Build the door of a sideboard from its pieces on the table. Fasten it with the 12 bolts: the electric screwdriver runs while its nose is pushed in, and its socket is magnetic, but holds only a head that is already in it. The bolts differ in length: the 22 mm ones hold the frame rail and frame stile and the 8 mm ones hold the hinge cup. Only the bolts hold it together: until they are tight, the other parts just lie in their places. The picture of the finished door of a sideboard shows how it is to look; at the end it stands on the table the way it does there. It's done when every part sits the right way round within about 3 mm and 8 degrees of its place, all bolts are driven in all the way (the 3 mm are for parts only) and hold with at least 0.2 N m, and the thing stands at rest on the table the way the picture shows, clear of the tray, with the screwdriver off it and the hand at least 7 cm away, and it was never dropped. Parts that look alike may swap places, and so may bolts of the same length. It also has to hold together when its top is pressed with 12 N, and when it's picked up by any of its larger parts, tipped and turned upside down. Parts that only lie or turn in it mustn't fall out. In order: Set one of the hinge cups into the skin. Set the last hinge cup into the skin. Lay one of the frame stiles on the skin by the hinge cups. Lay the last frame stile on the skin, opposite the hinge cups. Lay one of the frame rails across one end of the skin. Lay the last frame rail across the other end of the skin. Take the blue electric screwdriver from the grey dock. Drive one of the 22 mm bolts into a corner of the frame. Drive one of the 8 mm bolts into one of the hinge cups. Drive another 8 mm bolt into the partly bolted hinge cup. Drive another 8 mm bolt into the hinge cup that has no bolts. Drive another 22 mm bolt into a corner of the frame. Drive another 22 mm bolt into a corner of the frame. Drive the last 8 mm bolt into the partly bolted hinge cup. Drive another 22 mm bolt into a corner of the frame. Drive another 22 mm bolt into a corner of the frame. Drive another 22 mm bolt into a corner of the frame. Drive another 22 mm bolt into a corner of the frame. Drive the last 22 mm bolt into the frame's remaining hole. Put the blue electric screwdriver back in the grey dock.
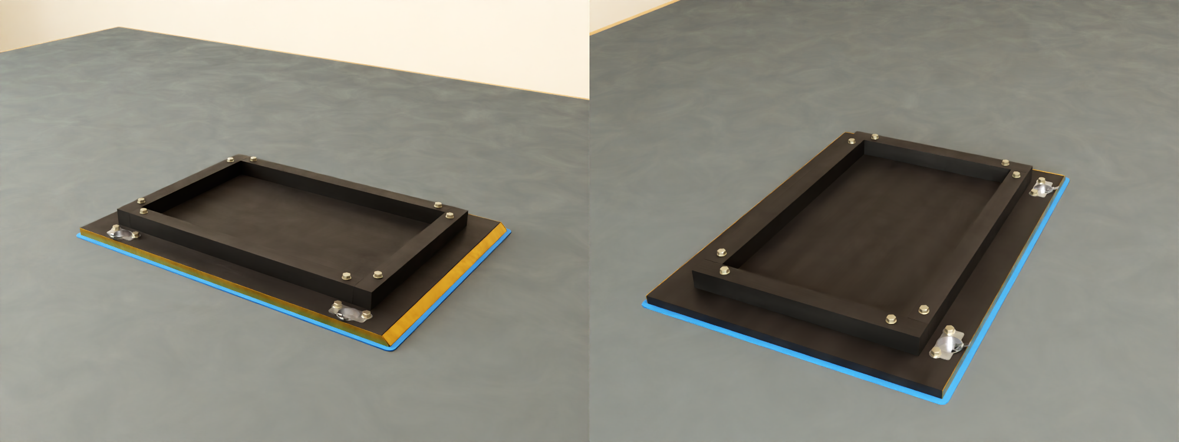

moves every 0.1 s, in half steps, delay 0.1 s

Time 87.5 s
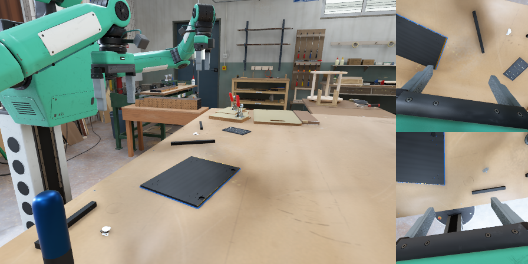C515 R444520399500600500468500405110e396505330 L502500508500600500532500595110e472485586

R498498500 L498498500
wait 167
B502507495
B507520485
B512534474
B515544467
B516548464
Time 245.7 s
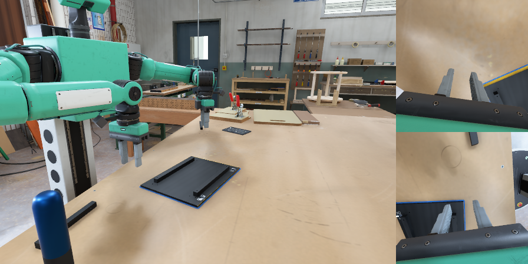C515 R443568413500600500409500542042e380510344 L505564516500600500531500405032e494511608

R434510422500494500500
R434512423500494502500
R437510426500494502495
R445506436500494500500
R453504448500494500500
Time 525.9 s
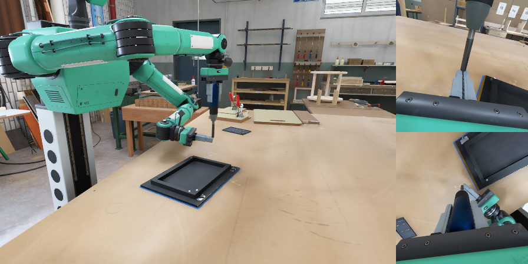C515 R513530487500600500421500438035e452478416 L513571487597513479479500402001e483552587

hold
hold
hold
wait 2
L498498500500500500515
L498498500500500500511
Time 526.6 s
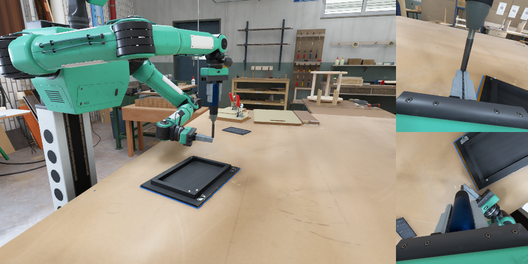C515 R513530487500600500421500438035e452478416 L513571487597513479479500402002e483552587

hold
L496498499
L494498499
L490498500
L483496503
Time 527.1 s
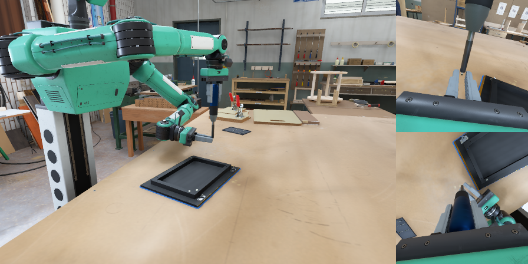C515 R513531487500600500421500438035e452478416 L512571487597513479479500402012e483552587

R500490498 L474496509
R502488492 L479498524496500507500
R498488477 L508504551489498524500
R495492456 L534510572484494538500
R488498426 L546510585483492544500
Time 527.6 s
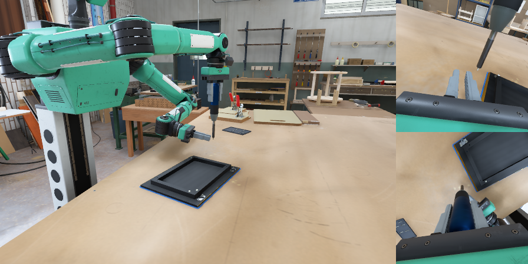C515 R514529483500600500421500438035e452478415 L512572496595524479481492402012e481550594

R480504404 L549508589483490545500
R478504398 L550506587485488544500
R479504400 L548506587487486544500
R481504400 L547506589487486544500
R483506401 L545508591487484544500
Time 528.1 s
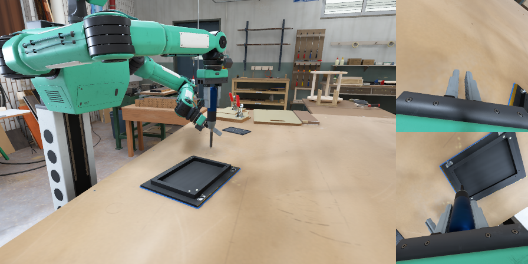C515 R509531458500600500421500438035e444479394 L527575520579559483499474403012e478527618

R482506398 L545508591489480543500
R480506398 L545508593491480543500
R477506400e453502440 L540506594491480543500
R477506402 L540504594493476544500
R476506404 L541504590496476542500
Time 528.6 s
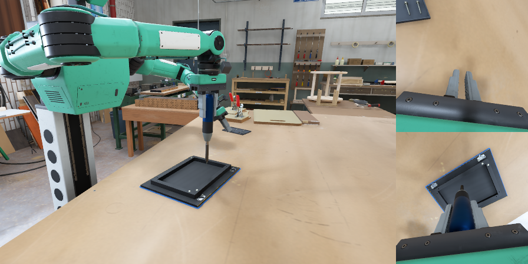C515 R504534430500600500421500438035e431481374 L540578546551585489529471409012e472506631

R477508402 L543506590498476542500e507486497
R478508398 L544504588500474541500
R480506404 L544502586500474541500
R484510427 L544502586502474541500
R489514453 L539504579505476536500
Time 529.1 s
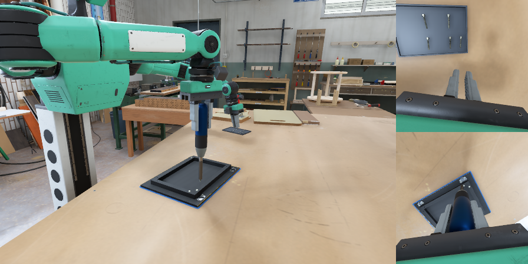C515 R498537404500600500421500438035e416483361 L554579570516599497559488420012e473503630

R494516480 L522514553504484523500
R496514497 L507518528504492511500
R496508501 L500516512503498505500
R496502501 L497510504
R496498499
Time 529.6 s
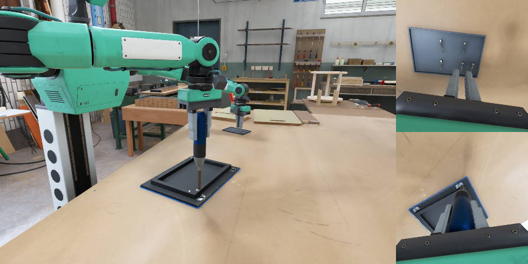C515 R497542400500600500421500438035e413485358 L559583581500600500568500426012e478508625

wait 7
L498498500
hold
R496498499
R496508501
R496520501
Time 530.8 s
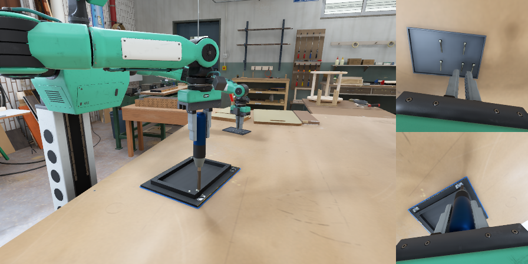C515 R497543400500600500421500438035e413486358 L559584581500600500568500426012e479509625

R498522502
R498518502
R496510501
R496504501
R498500502
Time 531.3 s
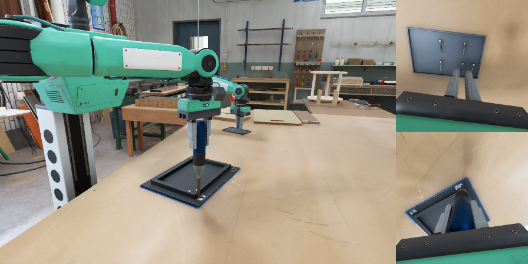C515 R497548400500600500421500438035e413488358 L559584581500600500568500426012e479509625

hold
R498498500
hold
R496498499
R496498499
